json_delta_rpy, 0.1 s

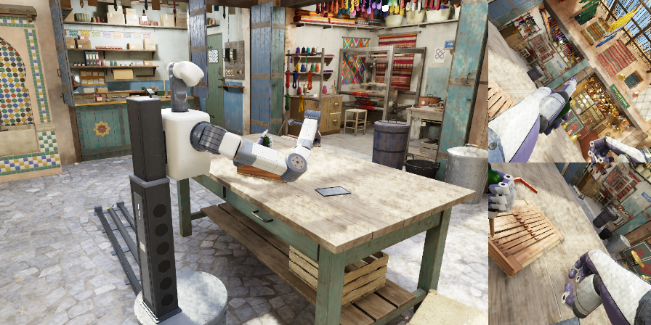R 660 -220 173, 0 0 -100, 82 57 0, 1, tips 17 35 106, 18 59 108, 6 43 74, -10 40 66, -21 39 60. L 601 -37 209, 58 -78 23, -76 -62 -18, 0, tips 67 -94 79, 21 -45 87, 5 -37 79, -11 -34 75, -28 -43 77. Base. Camera -663 -1282 609, 62 74 -28, 77 -64 -1

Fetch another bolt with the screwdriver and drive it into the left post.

{"right": {"grip": 0.01}, "left": {"position": {"x": -0.6, "y": -0.3, "z": -1.1}}}
